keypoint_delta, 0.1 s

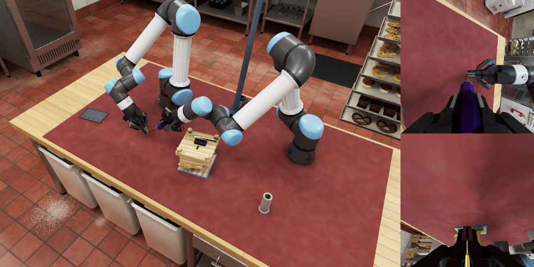R -270 1043 1101, 55 76 -33, 52 -1 86, 1. L -149 933 1028, -62 69 37, -59 -72 36, 30. Camera 1143, 1 70 72, 100 -2 0

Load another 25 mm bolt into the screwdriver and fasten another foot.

R501500500493500487508500511 L499501501506508496494494503
